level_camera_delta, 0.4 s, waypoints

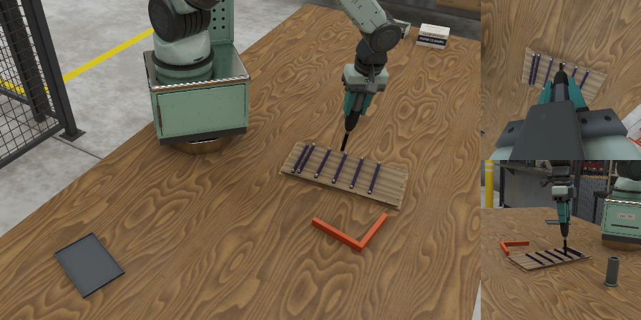R 297 628 949, -5 99 12, 100 4 7, 30. Camera 809, 1 65 76, 100 -1 0

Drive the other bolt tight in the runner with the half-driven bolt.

R501501498501500499470
